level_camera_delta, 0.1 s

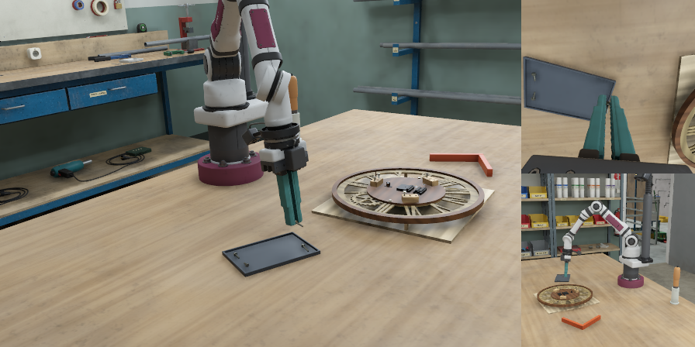R 38 382 885, 10 99 -6, 78 -4 63, 6. Camera 428, -2 31 95, 100 6 0

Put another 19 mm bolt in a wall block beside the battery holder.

R521476504507515492494
